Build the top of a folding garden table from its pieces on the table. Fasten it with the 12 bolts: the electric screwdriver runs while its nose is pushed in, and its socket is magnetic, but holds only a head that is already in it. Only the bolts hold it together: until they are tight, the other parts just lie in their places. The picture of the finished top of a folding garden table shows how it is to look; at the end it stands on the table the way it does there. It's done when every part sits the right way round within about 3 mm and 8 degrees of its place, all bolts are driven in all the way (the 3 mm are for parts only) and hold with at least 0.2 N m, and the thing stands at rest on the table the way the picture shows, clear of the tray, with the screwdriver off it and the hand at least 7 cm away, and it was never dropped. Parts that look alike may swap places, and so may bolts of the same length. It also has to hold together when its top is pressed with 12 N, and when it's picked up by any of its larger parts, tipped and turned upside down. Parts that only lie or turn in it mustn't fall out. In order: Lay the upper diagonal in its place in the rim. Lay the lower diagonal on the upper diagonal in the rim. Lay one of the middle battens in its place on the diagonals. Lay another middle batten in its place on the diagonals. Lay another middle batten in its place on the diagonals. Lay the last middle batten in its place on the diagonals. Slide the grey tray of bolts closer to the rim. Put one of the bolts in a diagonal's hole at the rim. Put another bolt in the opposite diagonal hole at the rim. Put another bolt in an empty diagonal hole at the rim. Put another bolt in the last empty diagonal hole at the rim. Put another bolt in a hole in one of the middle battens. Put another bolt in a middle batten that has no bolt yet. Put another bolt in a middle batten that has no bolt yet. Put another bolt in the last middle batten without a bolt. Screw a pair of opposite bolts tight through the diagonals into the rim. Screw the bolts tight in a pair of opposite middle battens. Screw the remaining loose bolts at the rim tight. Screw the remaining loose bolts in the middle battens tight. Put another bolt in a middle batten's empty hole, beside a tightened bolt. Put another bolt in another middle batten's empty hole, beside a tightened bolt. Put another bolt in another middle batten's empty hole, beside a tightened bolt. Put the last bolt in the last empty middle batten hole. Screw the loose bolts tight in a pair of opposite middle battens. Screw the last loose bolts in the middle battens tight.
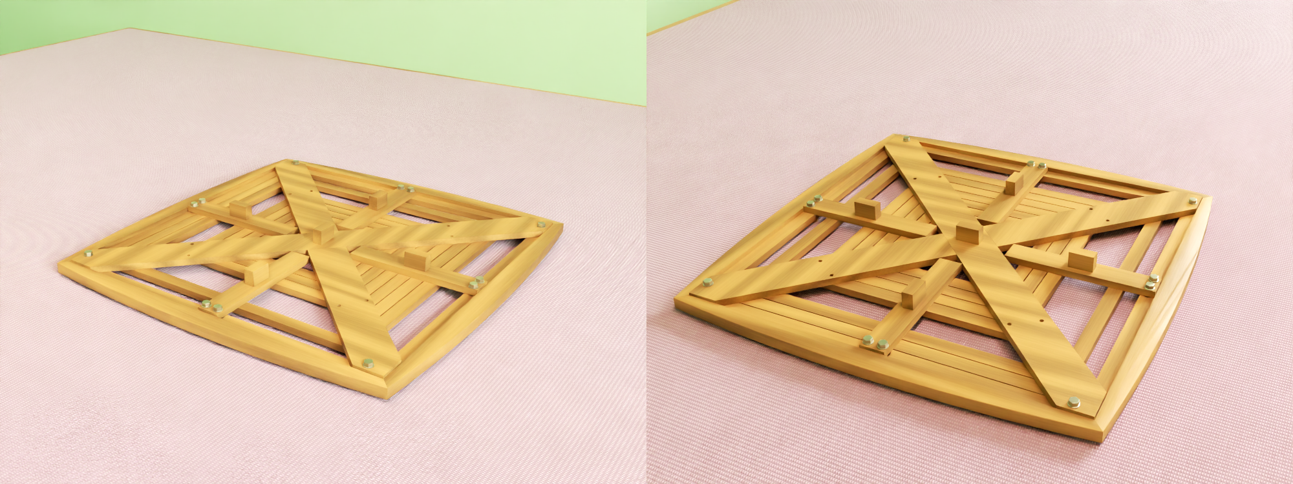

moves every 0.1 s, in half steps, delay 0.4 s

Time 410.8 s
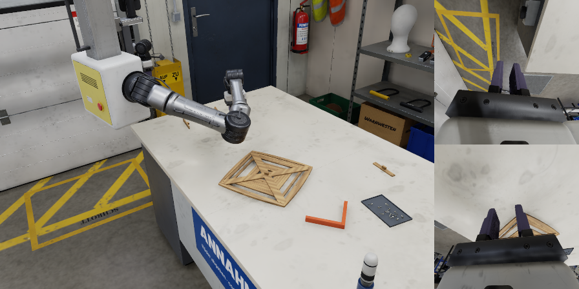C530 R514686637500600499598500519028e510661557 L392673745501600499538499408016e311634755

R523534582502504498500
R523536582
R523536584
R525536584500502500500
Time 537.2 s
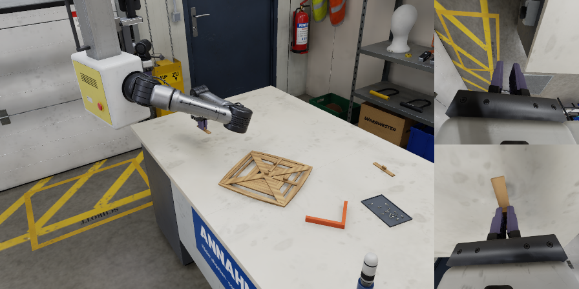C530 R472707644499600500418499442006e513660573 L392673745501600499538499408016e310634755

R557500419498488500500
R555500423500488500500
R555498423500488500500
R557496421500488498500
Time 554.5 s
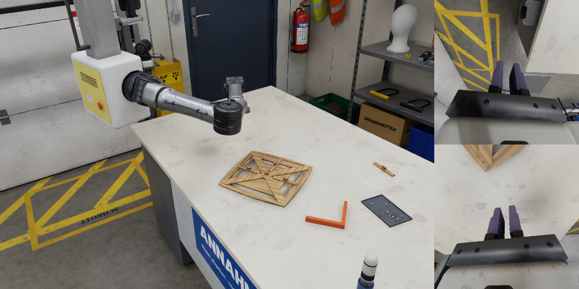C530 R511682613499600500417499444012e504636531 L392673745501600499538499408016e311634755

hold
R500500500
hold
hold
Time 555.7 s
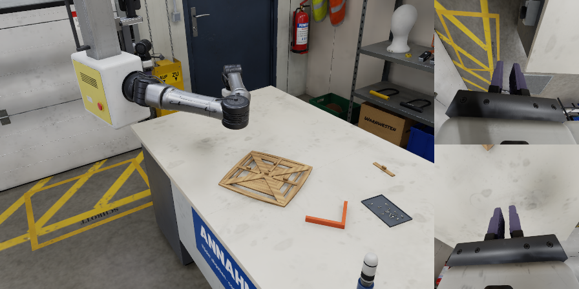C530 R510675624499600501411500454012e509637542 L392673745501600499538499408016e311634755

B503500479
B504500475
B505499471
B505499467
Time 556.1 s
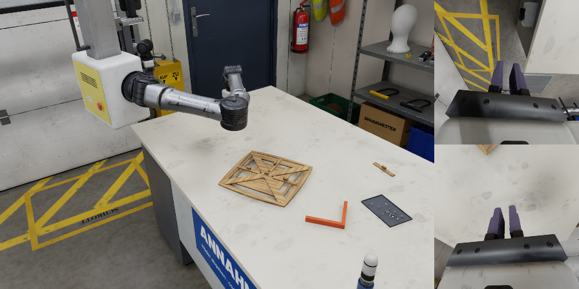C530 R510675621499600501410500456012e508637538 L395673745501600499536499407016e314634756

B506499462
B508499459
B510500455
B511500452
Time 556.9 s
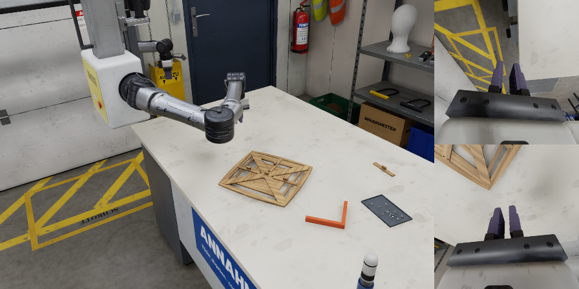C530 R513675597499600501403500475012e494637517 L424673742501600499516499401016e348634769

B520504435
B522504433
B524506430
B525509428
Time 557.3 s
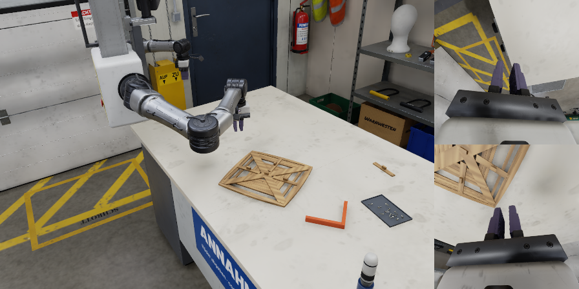C530 R512675578500600501400500492012e480637503 L450673736501600499500499400016e378634776

B527511425
B528513423
B529515422
B530518420
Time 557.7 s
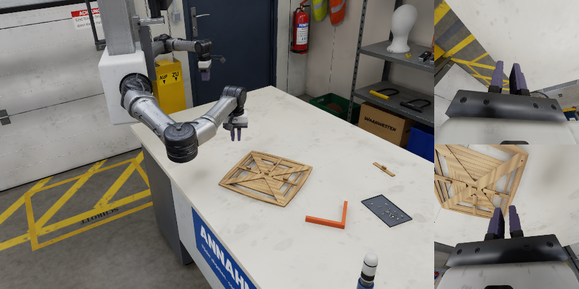C530 R509675558500600501401500513012e462637491 L480673725500600499479499402016e418634779

B530522419
B529524418
B529526416
B528529415
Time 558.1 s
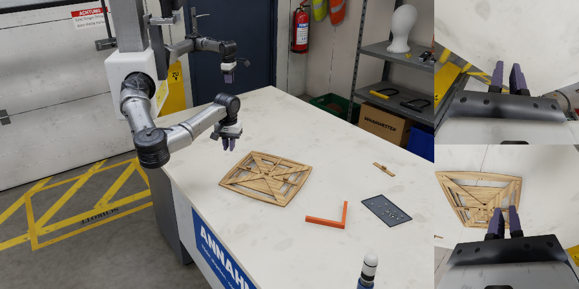C530 R500675539500600501408500538012e434637486 L516673707500600499454499411016e477634774

B527532414
B525534414
B523536414
B521537413
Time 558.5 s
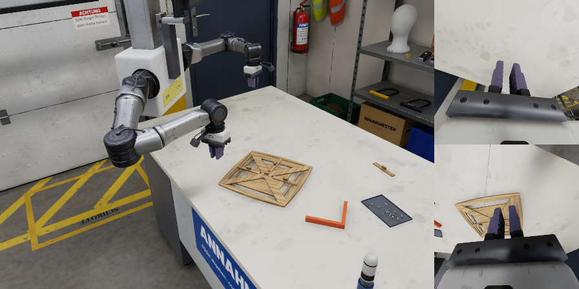C530 R489675529501600501418500558012e416637491 L542673690500600499436499424016e513634766

B518539413
B514539415
B512539415
B510538415
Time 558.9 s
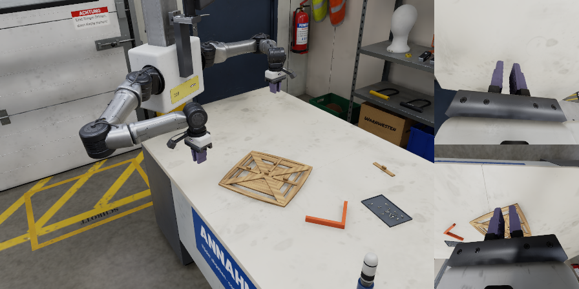C530 R473675525501600501436500577012e393637507 L567673666499600499418499443016e559634747

B507538417
B503537418
B501535420
B500533422
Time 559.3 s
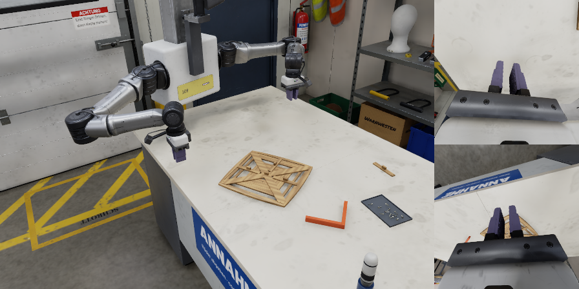C530 R452675530501600501462500592012e368637541 L583673638499600499405499470016e603634714

B498531423
B496528424
B494526427
B493524429
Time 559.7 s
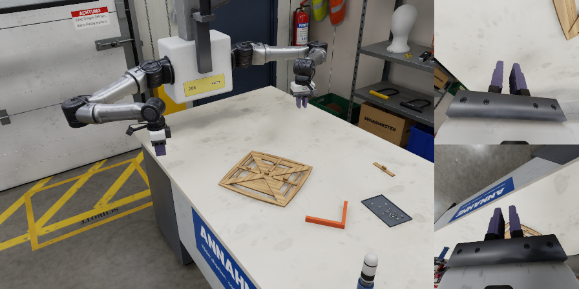C530 R436675542501600501483500599012e357637567 L587673618499600499400499492016e620634692

B493521432
B493519434
B493517437
B492514440
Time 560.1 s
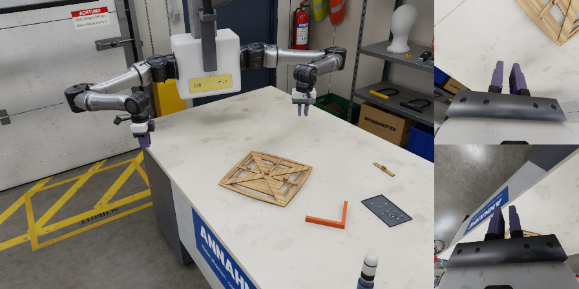C530 R416675562501600500509500600012e347637610 L582673596499600500402499518016e634634656

B492512444
B494511448
B494509450
B494507454
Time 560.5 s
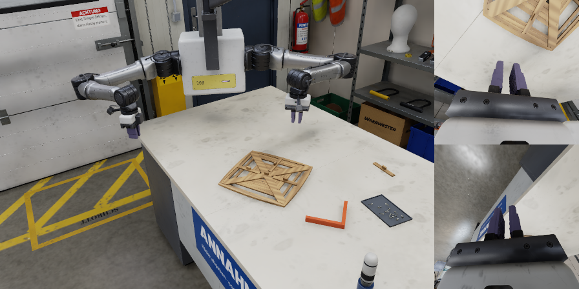C530 R404675578501600500527500596012e344637635 L573673583499600500406499535016e635634637

B495506458
B496505461
B496504465
B497503469
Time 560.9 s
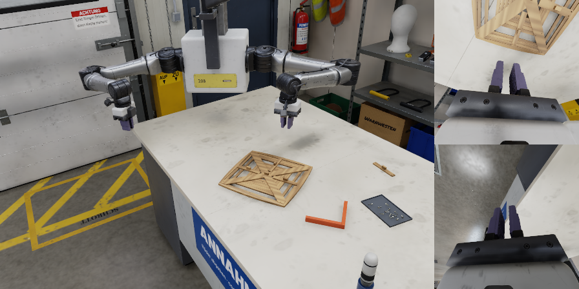C530 R393675599501600500544500590012e343637668 L560673572499600500414499551016e629634612

B498503473
B498502477
B498501482
B498501486
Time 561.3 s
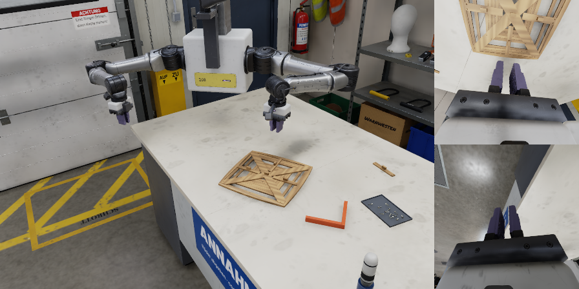C530 R386675611501600499553500585012e344637682 L550673568499600500420499560016e624634601

B499501490
B500501494
hold
hold
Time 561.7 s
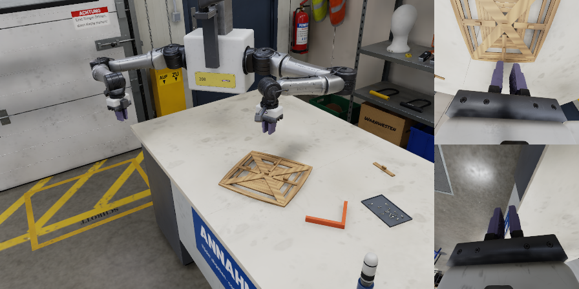C530 R382675620501600499559500581012e346637693 L543673565499600500424499565016e619634593

hold
hold
hold
hold
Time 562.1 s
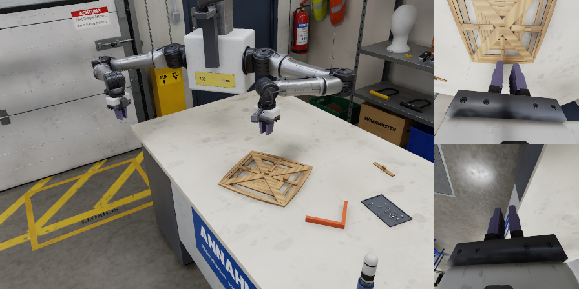C530 R382675622501600499561500580012e346637697 L541673564499600500426499567016e618634591

hold
hold
hold
hold
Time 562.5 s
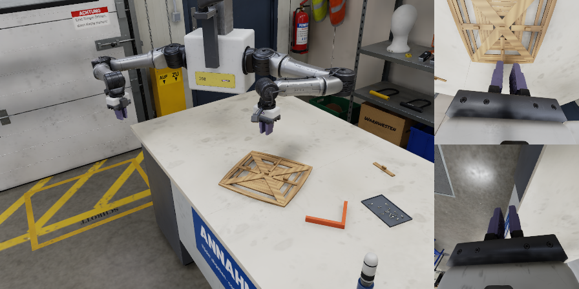C530 R381675622501600500560500580012e346637697 L541673564499600500426499567016e618634591

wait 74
L506502500500502500500
L516504500500508500500
L518506500500508500500
Le506488508
Re500500500 L502500498
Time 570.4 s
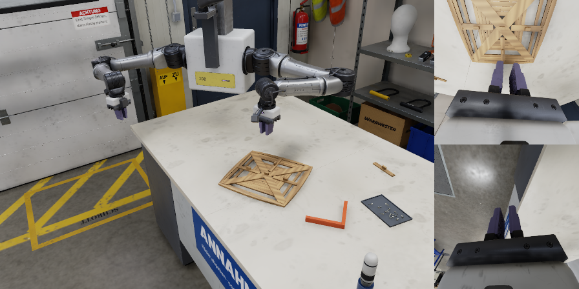C530 R381675622501600500560500580012e346637697 L541673564499600500426499567016e618634591

Le502482500
Re500506500
L504498500500502500508e504476502
L528510500500512500500
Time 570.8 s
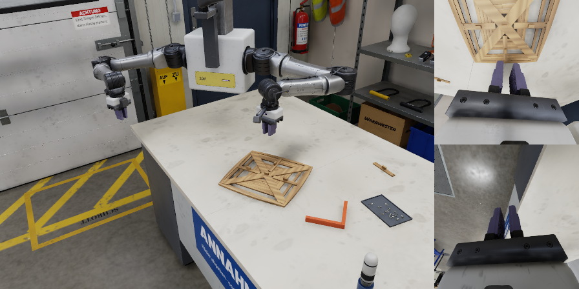C530 R382675622501600500560500580012e346637697 L543674564499600500429499570016e620633593

L554514495500524500500
L576522497500536500500
L588524497500542500500
L594526495500544500500e543504573
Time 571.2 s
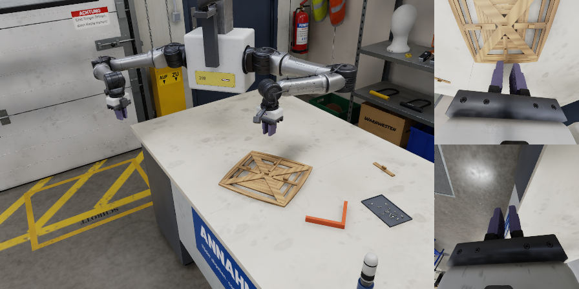C530 R381675622501600500560500580012e346637697 L544674564499600501429499571016e620630593

L596528493500544500500
L598526493500544500500
L596524491500544500500e525496562
Re500496500 L594526491498544500500
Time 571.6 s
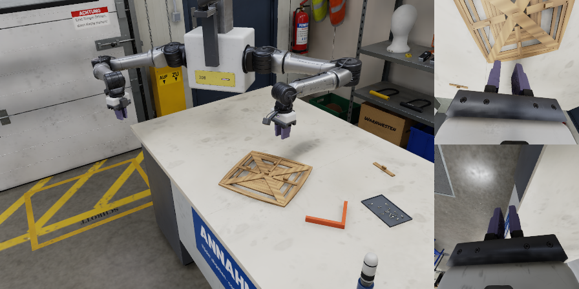C530 R382675622501600500560500580012e346637697 L559678563499600501449499586024e629628605

L592526493498544498500e517498548
L592526493500544498500
L592526491500544500500
L596524493500544500500e508498532
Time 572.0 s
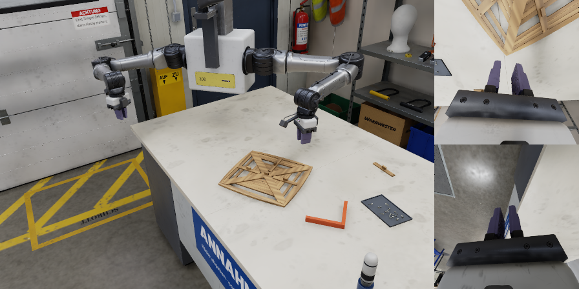C530 R382675622501600499560500580012e346639697 L580684561498600502480498598024e636628620

Re500492500 L596528495500544500500
L592526495498544500500e504500520
L590524493498544498500
L590526493500544498500
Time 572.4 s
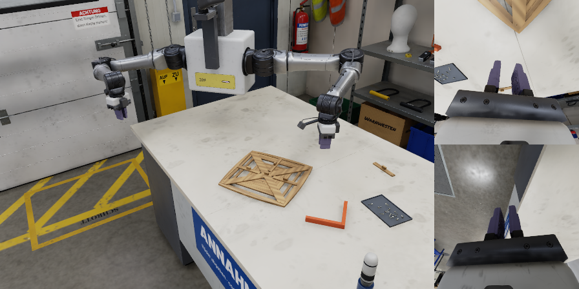C530 R381675622501600499560500580012e346638697 L600690559499600502513499599024e639627630

L594526493500544500500
L594526493500544500500
L592528493498544498500
L592528493498544498500
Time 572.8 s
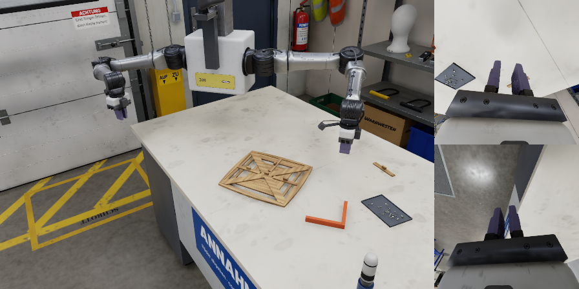C530 R381675622501600500560500580012e346638697 L620696557499600502545499589024e640627634

L594526493500544500500
L586522493500540500500
L572520495500534498500
L550512497498522498500e496524488
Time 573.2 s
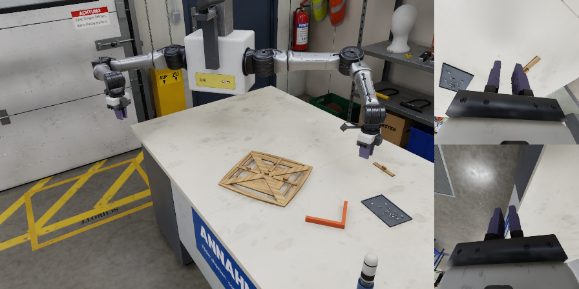C530 R382675622501600499560500580012e346638697 L641702556500600502572499569024e640627633

Re500494500 L528506498498512500500e500536502
L514504498500508500500e498538504
L506504496500506500500
hold
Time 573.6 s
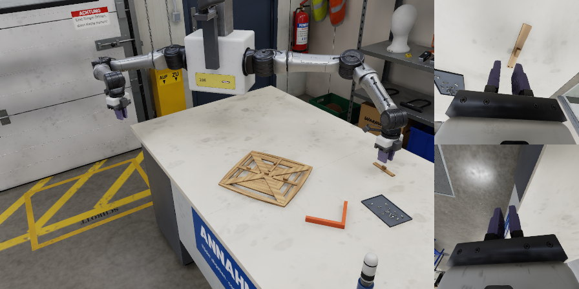C530 R382675622501600500560500580012e346638697 L660707555500600502589499545024e638629626

hold
hold
hold
hold
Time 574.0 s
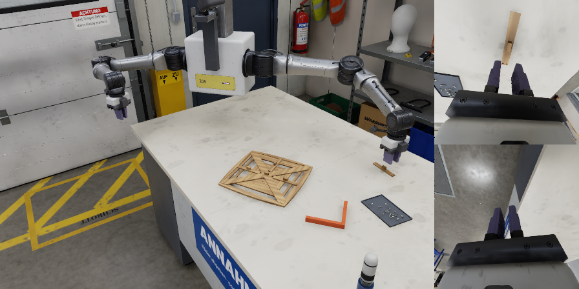C530 R381675623501600500560500580012e346637697 L664708554500600501592500538024e638636626

hold
hold
hold
hold
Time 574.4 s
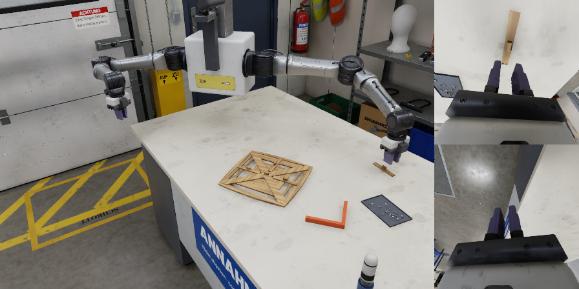C530 R381675622501600500560500580012e346637697 L664708554500600501592499538024e638636626

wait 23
L498506504
L496516508500500500491
L494528514
L494536518
L494538516
L496534510
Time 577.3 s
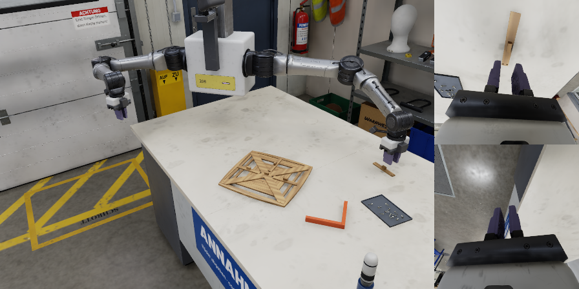C530 R382675622501600500560500580012e346637697 L664709555500600501592499538024e638636627

L498526504
L500518502
L500512500
L498508500
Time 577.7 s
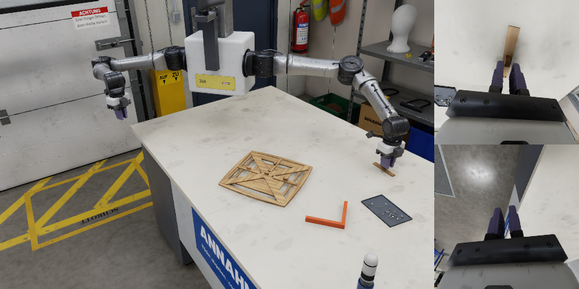C530 R381675622501600500560500580012e346637697 L663718558500600502592499538015e638636627

L498504500
L498502500500500500485
hold
hold
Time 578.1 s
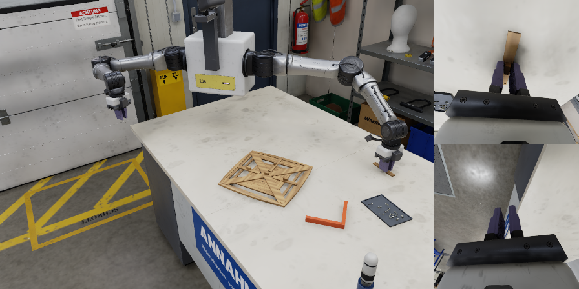C530 R381675622501600500560500580012e346637697 L663721559500600501592499538015e638636626

hold
hold
hold
hold
hold
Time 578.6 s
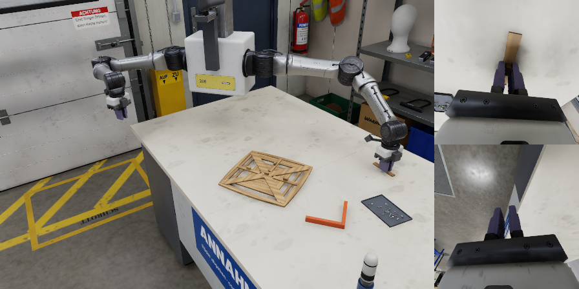C530 R382675622501600500560500580012e346637697 L663721559500600501592499538008e638636625

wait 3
L500498500
L500492500
L500480500
L500466500
L502456500e506502524
L500452500
L498460500
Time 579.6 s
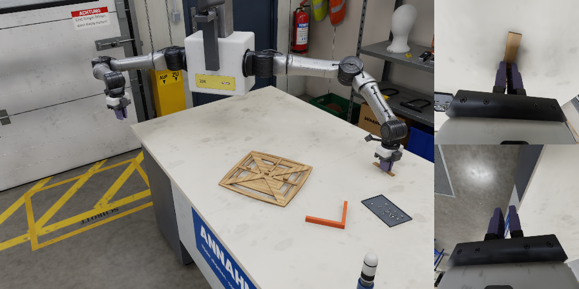C530 R381675622501600500560500580012e346637697 L662720559500600501592499538007e638636627

L500472500
L500486500
L500494500
hold
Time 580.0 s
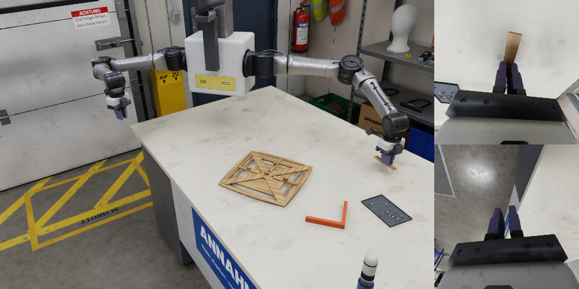C530 R381675622501600500560500580012e346638697 L662711558500600501592499538007e639636631

hold
hold
hold
hold
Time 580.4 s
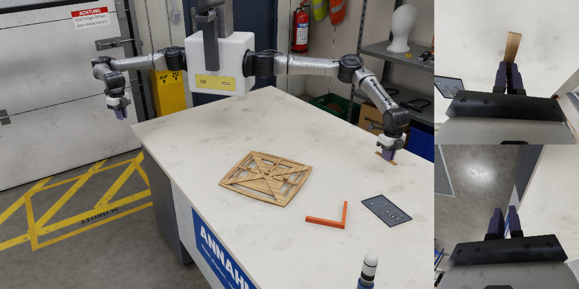C530 R381675622501600500560500580012e346637697 L662707559500600501592499538007e640635632

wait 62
L498500500
L488500498500502500500
L474500494500506500500
L454500489500510500500
L434500485500514500500
L418498481500518500500
L408498479500518500500
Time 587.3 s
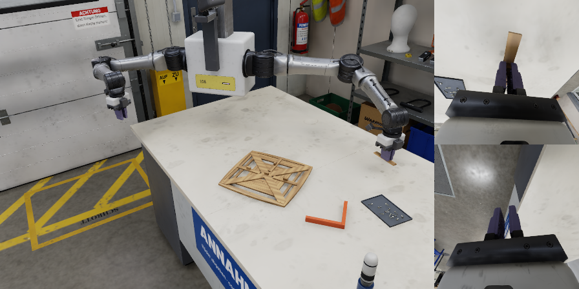C530 R382675622501600500560500580012e346637697 L661707558500600501593499537007e640635632

L406498479500518500500e496504486
L406498481500520502500
L406500481500520502500
L404500481502520500500
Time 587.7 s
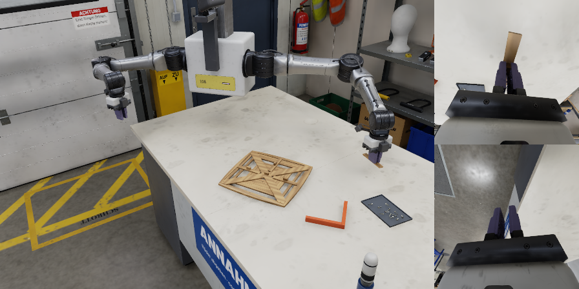C530 R381675622501600500560500580012e346638697 L645707555501600501597499526007e640635632

L402498479500520500500
L402498479500520500500
L406500479500520500500
L406500479500520502500
